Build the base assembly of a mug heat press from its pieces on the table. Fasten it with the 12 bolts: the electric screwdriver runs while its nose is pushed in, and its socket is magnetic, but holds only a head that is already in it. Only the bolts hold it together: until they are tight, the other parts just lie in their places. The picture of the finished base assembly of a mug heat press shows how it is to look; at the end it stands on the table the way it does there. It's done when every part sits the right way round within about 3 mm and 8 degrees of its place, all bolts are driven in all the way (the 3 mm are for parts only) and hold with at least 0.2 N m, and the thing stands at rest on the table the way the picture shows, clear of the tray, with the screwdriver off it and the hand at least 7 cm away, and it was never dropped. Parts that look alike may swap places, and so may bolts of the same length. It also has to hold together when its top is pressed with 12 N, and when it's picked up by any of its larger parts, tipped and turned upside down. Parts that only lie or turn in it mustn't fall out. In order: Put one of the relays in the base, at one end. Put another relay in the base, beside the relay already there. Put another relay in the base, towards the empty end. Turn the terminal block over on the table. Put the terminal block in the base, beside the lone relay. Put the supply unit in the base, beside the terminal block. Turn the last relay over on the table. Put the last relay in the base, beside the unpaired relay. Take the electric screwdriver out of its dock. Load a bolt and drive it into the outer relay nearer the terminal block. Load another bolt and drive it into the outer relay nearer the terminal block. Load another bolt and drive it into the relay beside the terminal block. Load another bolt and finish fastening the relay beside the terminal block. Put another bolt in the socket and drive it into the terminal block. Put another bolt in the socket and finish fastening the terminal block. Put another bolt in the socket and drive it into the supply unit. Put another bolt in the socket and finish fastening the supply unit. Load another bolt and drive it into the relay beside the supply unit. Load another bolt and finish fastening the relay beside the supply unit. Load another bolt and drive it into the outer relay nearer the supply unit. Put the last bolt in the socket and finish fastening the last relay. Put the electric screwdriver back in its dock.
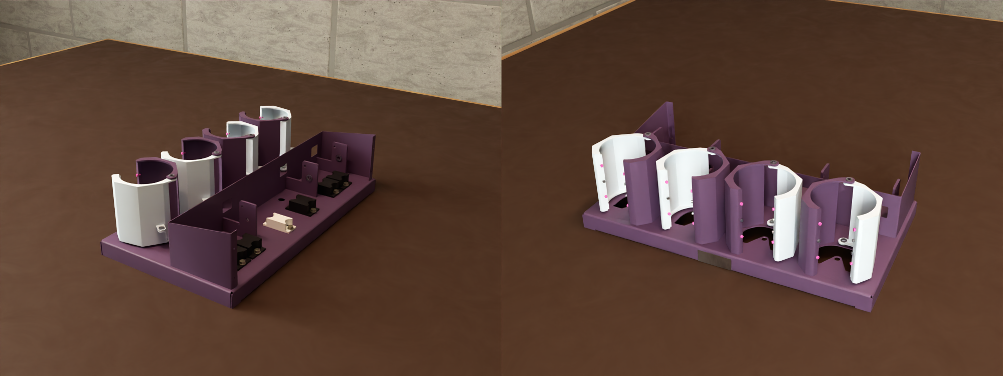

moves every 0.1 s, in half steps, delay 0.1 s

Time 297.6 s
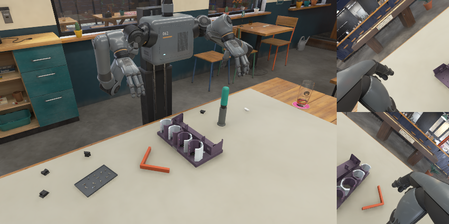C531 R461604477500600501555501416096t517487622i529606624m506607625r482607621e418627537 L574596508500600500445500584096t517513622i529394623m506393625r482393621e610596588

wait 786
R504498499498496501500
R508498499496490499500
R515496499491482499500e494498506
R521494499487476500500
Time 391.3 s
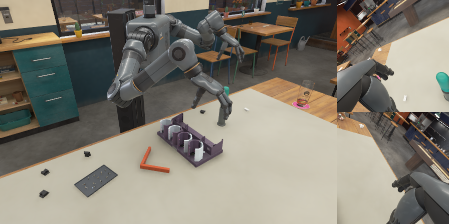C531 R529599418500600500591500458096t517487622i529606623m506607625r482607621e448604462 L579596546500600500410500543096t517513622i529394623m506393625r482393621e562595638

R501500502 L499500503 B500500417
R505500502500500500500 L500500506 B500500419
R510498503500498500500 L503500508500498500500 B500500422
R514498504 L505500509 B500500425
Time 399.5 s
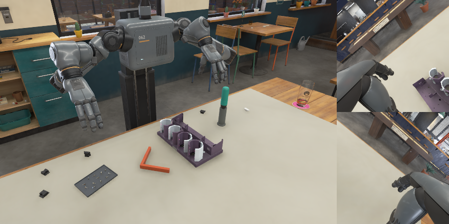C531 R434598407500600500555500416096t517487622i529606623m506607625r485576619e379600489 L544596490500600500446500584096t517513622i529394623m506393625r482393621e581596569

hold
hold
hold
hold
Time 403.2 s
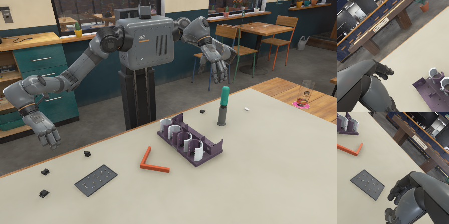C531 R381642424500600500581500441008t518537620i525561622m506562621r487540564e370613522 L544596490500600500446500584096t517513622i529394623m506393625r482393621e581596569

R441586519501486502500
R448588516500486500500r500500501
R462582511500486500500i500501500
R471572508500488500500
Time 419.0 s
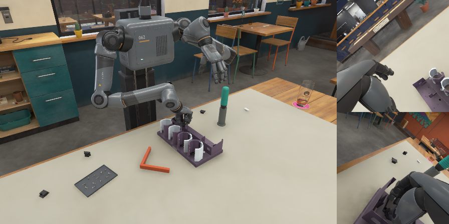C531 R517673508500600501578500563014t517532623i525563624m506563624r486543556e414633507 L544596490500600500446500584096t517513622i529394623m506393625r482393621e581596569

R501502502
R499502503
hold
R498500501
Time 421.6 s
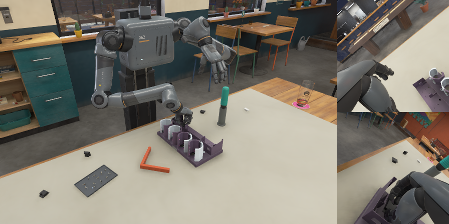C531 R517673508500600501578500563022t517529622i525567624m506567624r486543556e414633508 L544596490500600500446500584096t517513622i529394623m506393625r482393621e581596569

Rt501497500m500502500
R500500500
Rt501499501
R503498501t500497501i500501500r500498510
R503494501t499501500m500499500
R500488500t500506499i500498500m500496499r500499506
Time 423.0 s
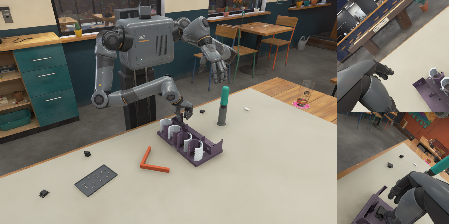C531 R517663509500600501578500563026t517526623i525568625m506568624r487540567e415632505 L544596490500600500446500584096t517513622i529394623m506393625r482393621e581596569

hold
hold
hold
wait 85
R497492499t500494500i501506500m500506500e500502506
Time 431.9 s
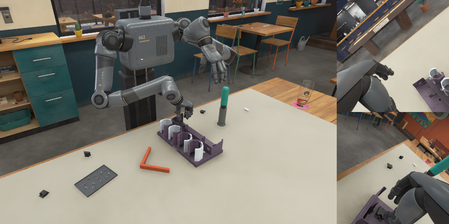C531 R517662509500600501578500563026t516525623i525568625m506568624r487540567e415632505 L544596490500600500446500584096t517513622i529394623m506393625r482393621e581596569

R492482496t500490500i501510500m500510500
R480468490
R466458480500502500500
R450452471500504500500
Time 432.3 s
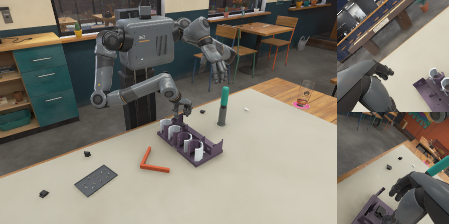C531 R514657507500600500578500562044t516517623i526578625m506577625r487540567e414632505 L544596490500600500446500584096t517513622i529394623m506393625r482393621e581596569

R432452462500504500500
R419458456500504500500e440484504
R413466452501506502500
R409474451501508502500
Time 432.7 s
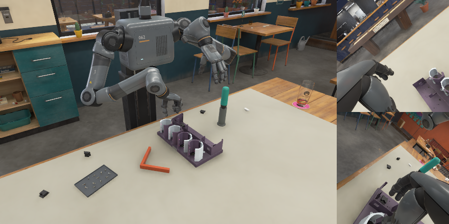C531 R496647497500600500581499559046t516516623i526578625m506578625r487540567e399628506 L544596490500600500446500584096t517513622i529394623m506393625r482393621e581597569

R406482450501510502500
R404488449501510502500e435478538
R403490447501512502500
R403494447501514502500
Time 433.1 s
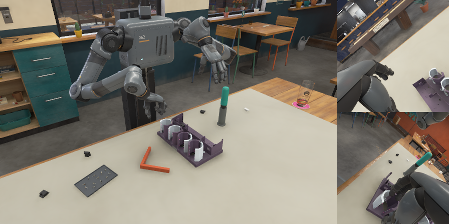C531 R476643486500600500585499552046t516516623i526578625m506578625r487540567e384623513 L544596490500600500446500584096t517513622i529394623m506393625r482393621e581596569

R404500449501516502500
R406504448500518500500e462486549
R406508448500520500500
R406512448499520503500
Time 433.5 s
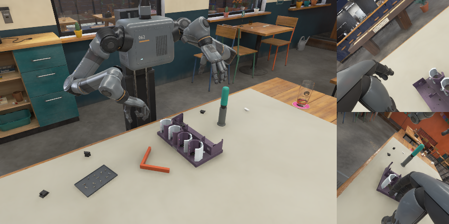C531 R458643476501600500591499542046t516516623i526578625m506578625r487540567e377620521 L544596490500600500446500584096t517513622i529394623m506393625r482393621e581596569

R406514448499522503500
R406518448501524502500
R406522450501524502500
R409528451501526502500e496500525
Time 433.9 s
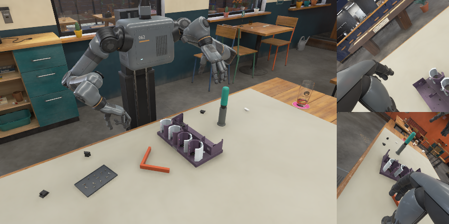C531 R437647465500600500597499526046t516516623i526578625m506578625r487540567e372617529 L544596490500600500446500584096t517513622i529394623m506393625r482393621e581596569

R411534451498528501500
R416544453498530501500
R422552457499532503500
R437558465499530503500
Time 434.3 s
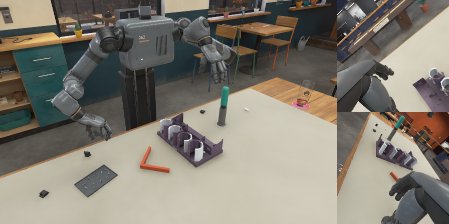C531 R418655455501600500600499505046t516516623i526578625m506578625r487540567e371617534 L544596490500600500446500584096t517513622i529394623m506393625r482393621e581596569

R452558472499526503500
R469550483500520500500
R482536491500514500500
R492520496499508503500
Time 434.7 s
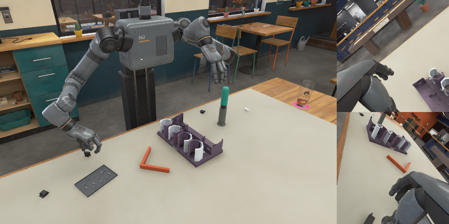C531 R408668449500600501599500486046t516516623i526578625m506578625r487540567e373619537 L544596490500600500446500584096t517513622i529394623m506393625r482393621e581596569

R499508498
hold
hold
hold
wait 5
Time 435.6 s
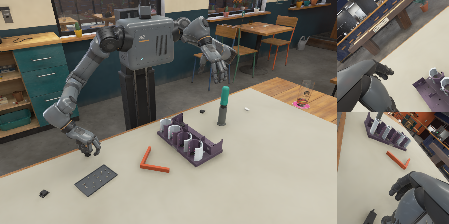C531 R408669449499600500599501485046t516516623i526578625m506578625r487540567e374619537 L544596490500600500446500584096t517513622i529394623m506393625r482393621e581596569

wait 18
R500504500
R500512500
R500520500499502498500
R500526500
R501524504
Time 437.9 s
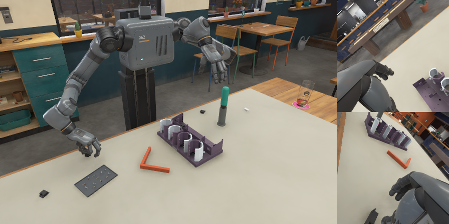C531 R408671449500600500599500484046t516516623i526578625m506578625r487540567e374620537 L544596490500600500446500584096t517513622i529394623m506393625r482393621e581596569

R501518508
R502508512
R503498514
R501494516
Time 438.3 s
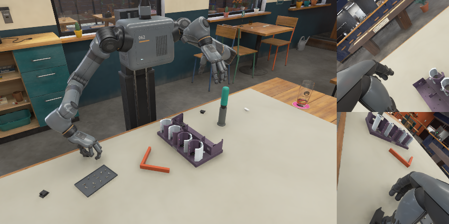C531 R408675450500600500599500484046t516516623i526578625m506578625r487540567e375621538 L544596490500600500446500584096t517513622i529394623m506393625r482393621e581596569

R501492515
R501486510
R501480508
R499476504
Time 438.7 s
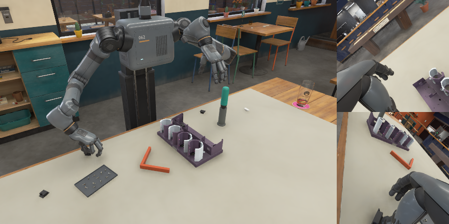C531 R408673453500600500599500484046t516516623i526578625m506578625r487540567e375620541 L544596490500600500446500584096t517513622i529394623m506393625r482393621e581596569

R501478502
R500486500
hold
hold
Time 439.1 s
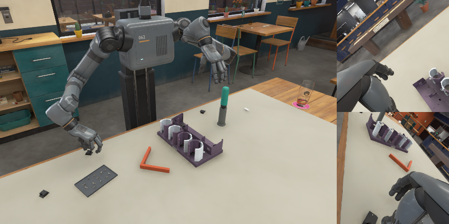C531 R408669454500600500599500484046t516516623i526578625m506578625r487540567e374619542 L544596490500600500446500584096t517513622i529394623m506393625r482393621e581596569

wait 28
Rt500503500i500497500m500498500
R494500506500498500500t500506500i499494500m500495500
R486502513500496500500
R479504518500494500500t500504500i500495499m500495500
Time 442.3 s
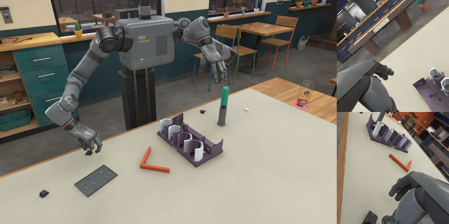C531 R408669454500600500599500484041t516518623i526576625m506576625r487540567e373619542 L544596490500600500446500584096t517513622i529394623m506393625r482393621e581596569

R476506521500494500500m500499500
R477508519500494500500t501508499i500495499m500496499r500500498
R482508515t501515497i499492499m500493498r500500497
R491504510500498500500t501516497i499491499m500492498r500500497
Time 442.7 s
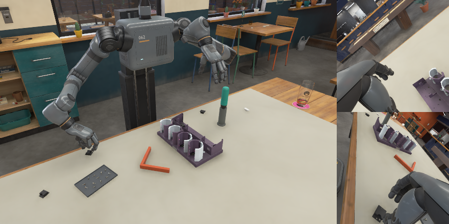C531 R403670458500600499599500489032t517523623i526570624m506572624r487540566e372617545 L544596490500600500446500584096t517513622i529394623m506393625r482393621e581596569

R497500503t500495501i500503501m500501501r500500502
hold
hold
R500500500
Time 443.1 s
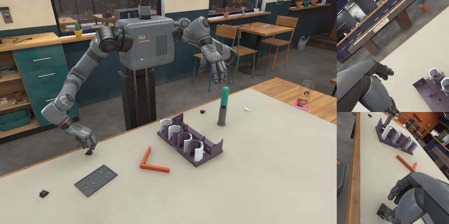C531 R402671460500600499599500490024t517528623i525568625m506569624r487540566e372617546 L544596490500600500446500584096t517513622i529394623m506393625r482393621e581596569

hold
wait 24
R500502500
R500508500
R500516500
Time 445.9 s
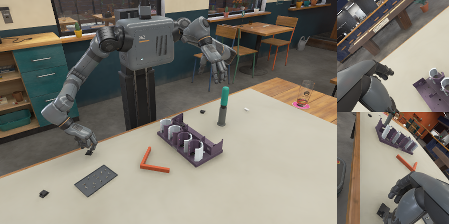C531 R401671460500600499599500490031t517523624i526570625m506570625r487540567e372617546 L544596490500600500446500584096t517513622i529394623m506393625r482393621e581596569

R500524500
R500528500501500502500
R501526502
R500520500
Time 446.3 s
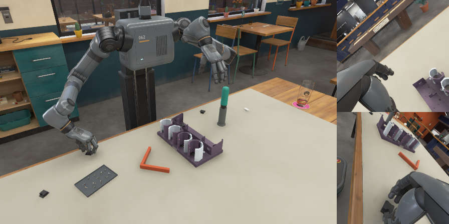C531 R401676460499600500599501490031t517523624i526570625m506570625r487540567e373618546 L544596490500600500446500584096t517513622i529394623m506393625r482393621e581596569

R500512500
R500508500
Rt500502500i500499500m500499500
Rt500506499i500498499m500498499r500500499
Rt500510498i500496499m500496499r500500497
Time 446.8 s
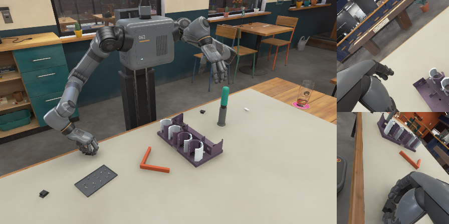C531 R402678460499600500599501490031t517523624i526570625m506570625r487540567e373618545 L544596490500600500446500584096t517513622i529394623m506393625r482393621e581596569

Rt501512498i500495499m500496499
Rr500500497
Rm500498499r500500497
Rt500507499i500497500m500498500r500500497
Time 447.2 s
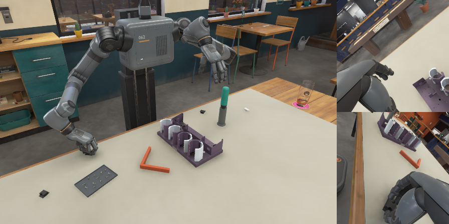C531 R401678459499600500599501489021t517529623i525566624m506566623r487540564e373618546 L544596490500600500446500584096t517513622i529394623m506393625r482393621e581596569

Rt500505499i500497500m500498500r500500497
Rm500497500r500500497
Rt500505499i500496500m500496499
Rr500501497
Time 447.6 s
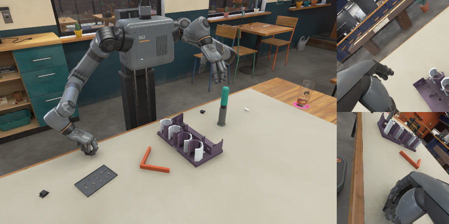C531 R402678459499600500599500490016t517533622i525565624m506565624r487540560e373618545 L544596490500600500445500584096t517513622i529394623m506393625r482393621e581596569

Rt501506499m500496499
hold
Rt501507498i500496499r500501499
Rm500495498
Rr500501499
hold
